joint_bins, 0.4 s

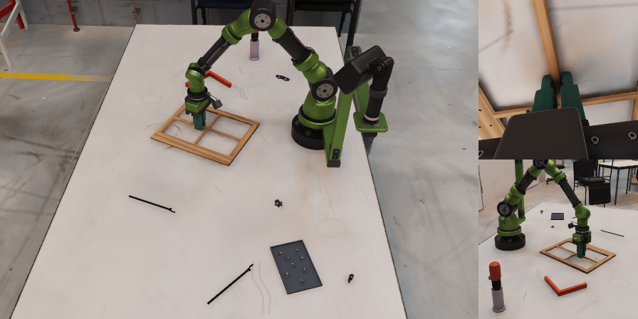R joints -5 35 -10 107 -2 45 3, 412 -23 13, 1 0 -100, -42 -91 0, 12. Camera 219 1229 1043, 3 -72 -69, -100 -4 -1

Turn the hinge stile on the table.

128 128 128 128 128 128 128 81
